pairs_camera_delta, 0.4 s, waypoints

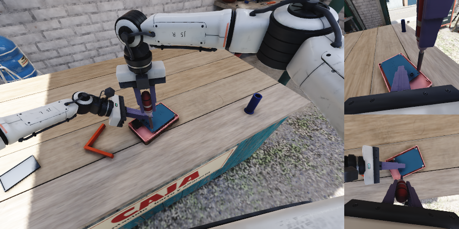R -86 -23 519, 0 64 77, 98 -15 12, 30. L -102 9 641, 79 19 59, 30 72 -62, 0. Base. Camera 560, 0 -65 -76

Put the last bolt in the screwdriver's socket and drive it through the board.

R: position x=+1 y=+8 z=+7 rotation rx=-0.2 ry=-0.4 rz=-0.5 grip=-29 | L: position x=-1 y=+1 z=+2 | base forward=+0 left=+0 turn_left=+0.0
